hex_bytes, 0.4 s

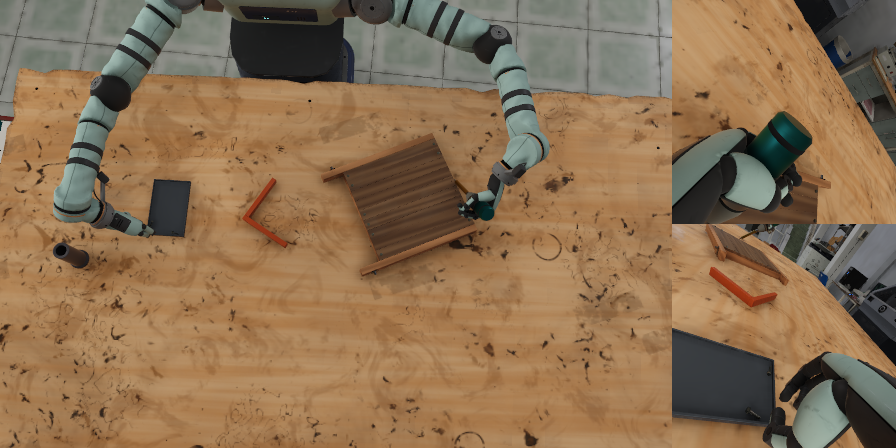R -467 1431 362, 12 98 17, 84 -1 -54, 3, tips 15 28 91, 15 51 92, 5 36 62. L 296 1317 372, -96 10 -28, -26 -71 65, 0, tips 13 -45 99, 20 -40 102, 4 -31 98. Base. Camera 1466, 1 97 25, 100 -1 0

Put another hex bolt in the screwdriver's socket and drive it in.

800800800800800800F808008008008008008008008008008268187FD800800800FFF800800800800800800800800800800800800
